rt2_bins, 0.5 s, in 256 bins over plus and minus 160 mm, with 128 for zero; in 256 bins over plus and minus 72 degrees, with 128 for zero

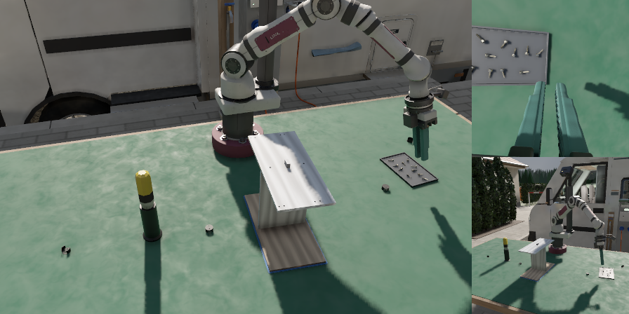R 338 433 102, 22 18 -96, 97 5 23, 12. Camera 1079 -308 745, -78 22 -58, 27 96 0

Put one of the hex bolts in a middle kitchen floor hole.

0 52 142 117 112 134 138 216
